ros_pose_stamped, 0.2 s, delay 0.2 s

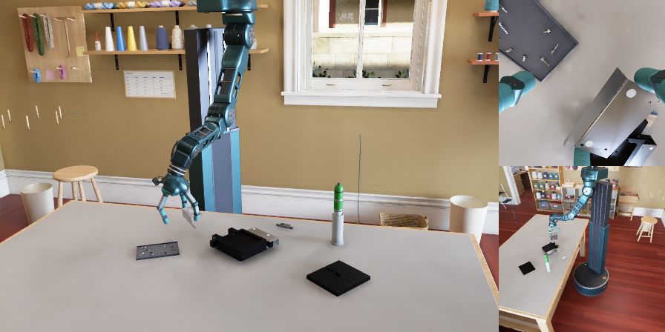R 242 -448 885, 3 13 -99, 26 96 13, 107, tips 0 -58 153, 56 32 153, -54 31 152. Base. Camera 1527 -1309 1548, -70 65 -30, 69 73 -3
pose: {position: {x: 0.2421, y: -0.4478, z: 0.8854}, orientation: {x: 0.134, y: 0.989, z: 0.067, w: 0.008}}
gripper: {position: 0.1065}
thumb: {thumb_x: 0.0000, thumb_y: -0.0584, thumb_z: 0.1525}
index: {index_x: 0.0557, index_y: 0.0322, index_z: 0.1529}
middle: {middle_x: -0.0536, middle_y: 0.0309, middle_z: 0.1525}
base: {forward: 0.0000, left: 0.0000, turn_left: 0.000}

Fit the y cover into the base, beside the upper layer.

pose: {position: {x: 0.2424, y: -0.4478, z: 0.8856}, orientation: {x: 0.134, y: 0.989, z: 0.067, w: 0.008}}
gripper: {position: 0.1041}
thumb: {thumb_x: 0.0000, thumb_y: -0.0583, thumb_z: 0.1525}
index: {index_x: 0.0543, index_y: 0.0315, index_z: 0.1530}
middle: {middle_x: -0.0523, middle_y: 0.0300, middle_z: 0.1527}
base: {forward: 0.0175, left: 0.0000, turn_left: -0.001}
